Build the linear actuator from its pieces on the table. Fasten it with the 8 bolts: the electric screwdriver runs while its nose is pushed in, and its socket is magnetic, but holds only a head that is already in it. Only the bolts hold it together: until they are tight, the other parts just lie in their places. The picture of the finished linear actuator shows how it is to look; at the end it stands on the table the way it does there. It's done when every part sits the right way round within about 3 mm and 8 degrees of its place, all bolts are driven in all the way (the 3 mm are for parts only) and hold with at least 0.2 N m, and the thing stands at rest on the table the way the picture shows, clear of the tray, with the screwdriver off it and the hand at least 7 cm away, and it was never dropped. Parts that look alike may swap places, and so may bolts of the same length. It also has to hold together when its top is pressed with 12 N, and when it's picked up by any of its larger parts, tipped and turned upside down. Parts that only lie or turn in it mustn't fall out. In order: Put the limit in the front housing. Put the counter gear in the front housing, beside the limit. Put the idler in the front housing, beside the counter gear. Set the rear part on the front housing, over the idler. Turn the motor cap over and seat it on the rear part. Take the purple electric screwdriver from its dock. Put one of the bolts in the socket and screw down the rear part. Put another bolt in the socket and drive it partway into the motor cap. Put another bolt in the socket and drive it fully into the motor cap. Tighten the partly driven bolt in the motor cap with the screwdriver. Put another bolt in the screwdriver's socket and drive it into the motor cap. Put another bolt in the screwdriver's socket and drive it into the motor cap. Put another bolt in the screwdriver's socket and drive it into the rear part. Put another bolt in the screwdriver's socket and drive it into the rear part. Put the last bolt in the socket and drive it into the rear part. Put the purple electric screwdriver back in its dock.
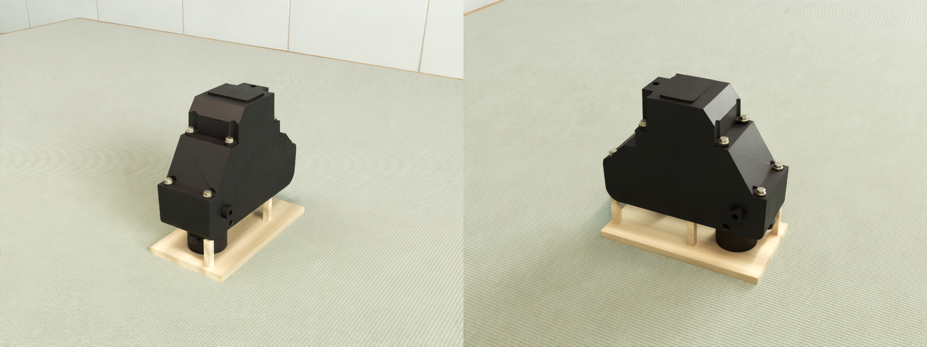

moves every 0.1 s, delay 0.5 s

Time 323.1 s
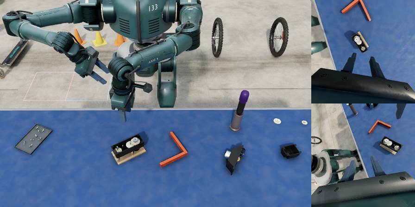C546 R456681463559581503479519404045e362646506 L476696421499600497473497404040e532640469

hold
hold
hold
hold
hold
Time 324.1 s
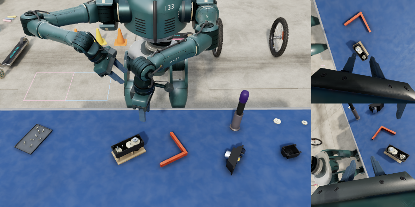C546 R472681464559581503479519404045e377646506 L492696422499600497473497404040e548640469

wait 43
L502501501
L507503501501500500495
L519507503502500500500
L531511505504501499495
L539516506505501499495
L543519507505501499495e538507501
L546520506505501499495
L545519505506501499500
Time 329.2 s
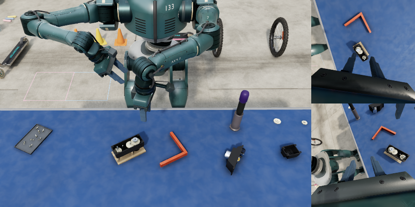C546 R472681464559581503479519404045e378646506 L493696422499600498473498404038e549640469

L545519505506501499500
L544519506505501499500
L543518507505501499500e527506507
L542516508506501499500
L542516509505501501500
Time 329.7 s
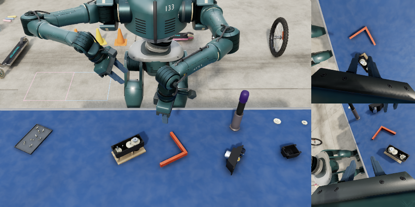C546 R472681464559581503479519404045e378646506 L512704425500600505472505404025e569644469

L543518510504501503500
L542516510504501506500
L539513510504500508500e530507517
L539512509504500509500
L541512509504501509500
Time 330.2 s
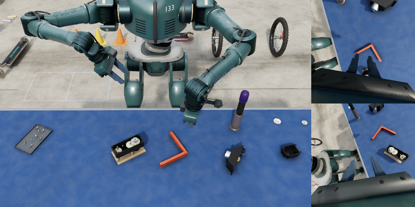C546 R472681464559581503479519404045e378647506 L538715429502599516470516406025e585649472

L543513510504501509500
L544512511504500509500
L543512511503500509500
L542513511503500509500e514506514
L543513512503501508500
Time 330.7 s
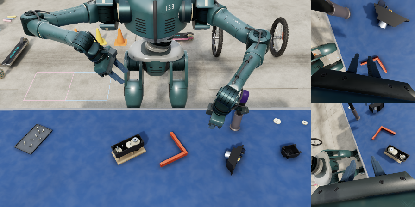C546 R472681464559581503479519404045e378646506 L560723434491597524466520408025e602655481

L544513513502501507500
L543513515500500503500
L542513518497500499500
L540515521493501495500
L538518522491501493500
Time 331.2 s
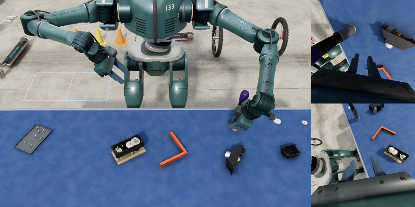C546 R472681464559581503479519404045e378646506 L584730440474592531462520410025e613660491

L538518523491501492500
L538515521491500491500e517493532
L538514520491500491500
L538516519491501492500
L539517519491501492500
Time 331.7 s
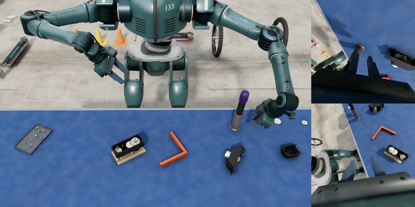C546 R472681464559581503479519404045e377646506 L607737449472592528460516410025e622662502

L540516520491500491500
L537514519492500492500
L532512517493501494500
L522508511495500496500
L511504506
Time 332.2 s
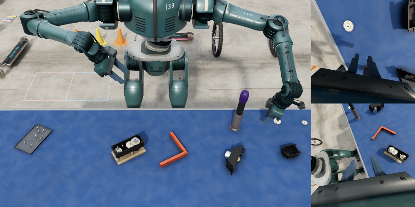C546 R472681464559581503479519404045e377645506 L626746459485598514461507408025e631660519

L503501502499500499500
hold
L500500500
hold
hold
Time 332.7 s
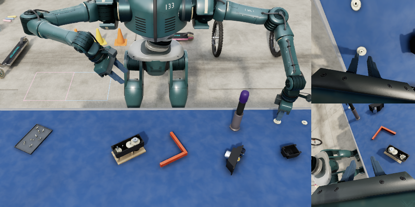C546 R472681464559581503479519404045e377645506 L647754468499600498460498408025e634658531

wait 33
L500502500
L500505500
L500510500
L501514500
L501514500
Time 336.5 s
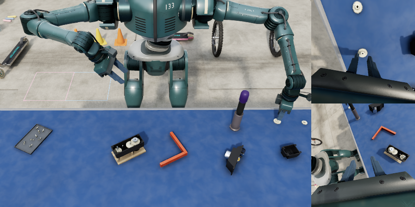C546 R472681464559581503479519404045e377645506 L648754469500600497460497408025e634658531

L501511500
L500507500
L500504501
hold
hold
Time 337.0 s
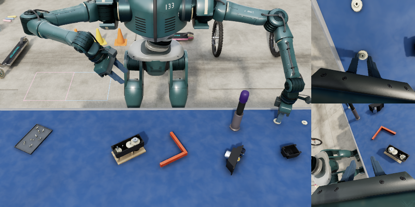C546 R472681464559581503479519404045e377645506 L648758469500600497460497408025e634659530

hold
hold
hold
hold
hold
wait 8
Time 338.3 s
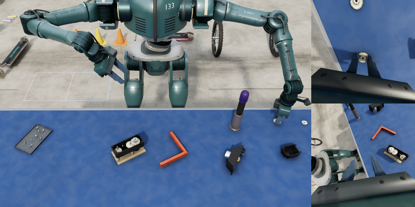C546 R472681464559581503479519404045e377645506 L648762469500600497460497408025e634661528

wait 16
L500501500500500500496
hold
hold
L500500500500500500496
hold
L500500500500500500496
hold
hold
hold
hold
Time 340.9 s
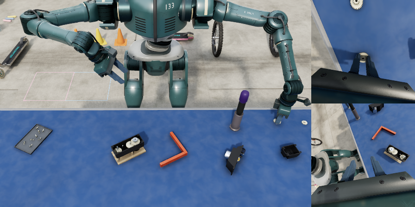C546 R472681464559581503479519404045e377645506 L648762469500600497460497408017e633661528

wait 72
R500501500500500499500 L500498500
R499503499500500497505 L500494501
R498508498501500492500 L500485501
R497513497502500488500 L499477500
R497516496503500485500 L495474496501502500500
R496517496503501483500 L490476491501506500500
R494515496503501483500 L481483481501511499500
R493513496503500483500 L474488473501514499500
R494511495502500483500 L468491469501516499500
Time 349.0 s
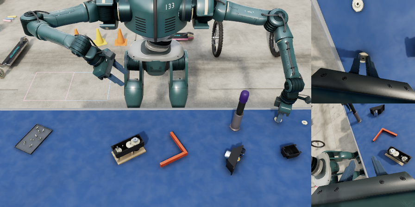C546 R471683463565576504481522404050e376647508 L648757469500600497460497408017e634659530

R494510495502501482500 L466492468501517499500
R494511495503501482500 L464491468501518498500
R493514495503500483500 L463492468501518498500e489502469
R493519494502500483500e505518496 L464493467501517499500
R493523494502501483500 L465492467501517499500
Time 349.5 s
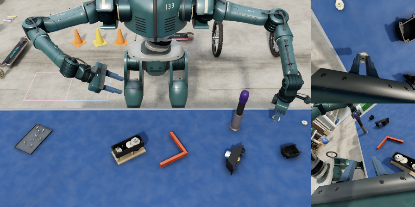C546 R467691461586551507489532406050e373657514 L639747460501600499445499417017e634658528

R493524495503501484500 L464493469501518499500
R494521497502500487500 L463492471500518499500
R497513498501500492500 L461490475499516501500
R499507499501500496500 L459488482497514502500
R500503500500500499500 L457485492495511505500
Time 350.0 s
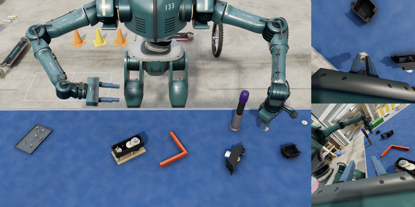C546 R463697458597523508499538407050e374666515 L621743443503600500422502437017e628660512

L455482501493509508500
L453481507491507510500
L452482510491507511500
L453482511492507511500
L455481510492507511500e504495506
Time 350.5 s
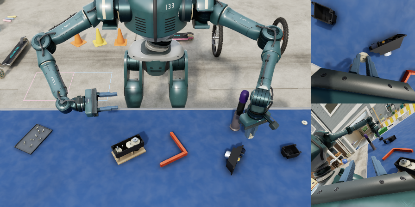C546 R460706456600502508506540409050e378675513 L600738429503600498407502464017e619661498

L454480509492508510500
L453479508492508510500
L452480508492507511500
L453479508491507511500
L453479509491507510500
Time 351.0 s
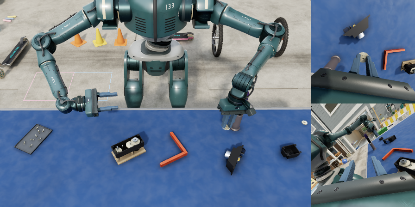C546 R460706456600502508506540409050e378675513 L574728431484597483404481480017e622660502

L454480509492507510500
L457484509491508511500e496501493
Re499501500 L459488509491508512500
L462493508491508512500e496509497
L465499507490509512500
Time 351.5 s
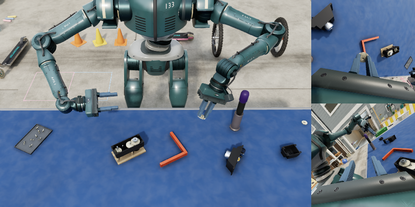C546 R460707456600502508506540409050e378675512 L544715436461587471409459500017e622660502

L467505507490509513500
L467504507490509513500
L468503509491509513500
L468502511491509513500
L467503510490509513500
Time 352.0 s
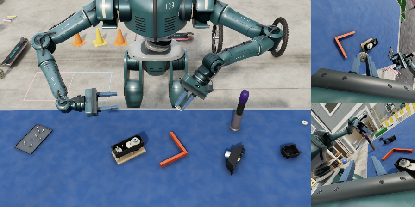C546 R460706456600502508506540408050e378675512 L522708439441573466419444519017e620661499

L467503510490508512500
L467503510490508512500
L467502510490509513500
L467503509491509513500
L468503508491509513500
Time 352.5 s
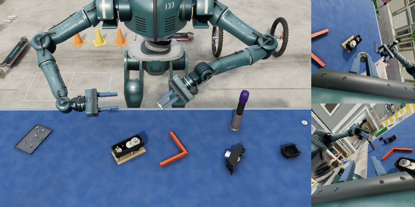C546 R460706456600502508506540409050e378675512 L501709445418547467443431545017e616671498

L469504508490509512500
L471504509490508512500
L471503510491508511500
L474501509493507510500
L483501506496504506500
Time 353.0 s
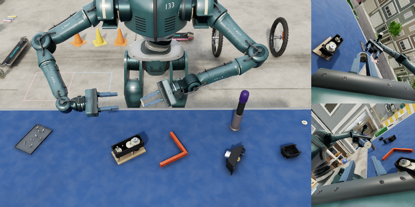C546 R460706456600502508506540409050e378675512 L482710451405520476469430565017e607678492

L492501503498502503500
hold
hold
L500500500
hold
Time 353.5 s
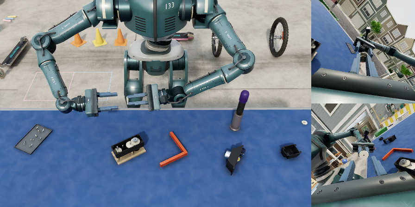C546 R460706456600502508506540409050e378675512 L466710456401497489493438578017e592678481

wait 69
R500499500
R501496498
R502491495
R502489495
R501490496
R500494497
R500497499
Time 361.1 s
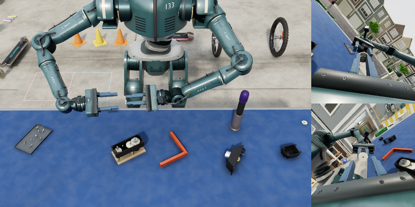C546 R460706456600502508506540409050e378675512 L465710456401496490495439579017e590679480

hold
hold
hold
hold
hold
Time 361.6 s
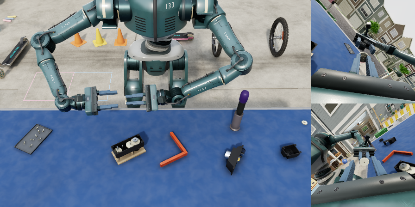C546 R461702454600502508506540409050e378673512 L465710456401496490495439579017e590679480

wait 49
R500500500501500500500
R499501500504500500500
R500502501509500501500
R501503501513500502500
R502504502515501502500
R502505502516501502500
R501505502517501502500
R502504502517501502500
